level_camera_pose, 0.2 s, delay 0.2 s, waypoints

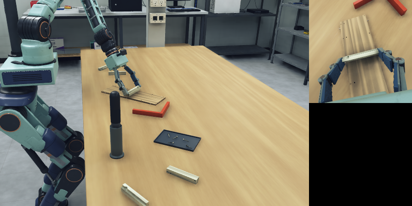R -102 535 1408, 49 83 -27, -49 0 -87, 100. Base. Camera 1330, 1 40 92, 100 -2 0
R475634602549583473451500413100 B500500500

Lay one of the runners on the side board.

R475634602549583474452501413090
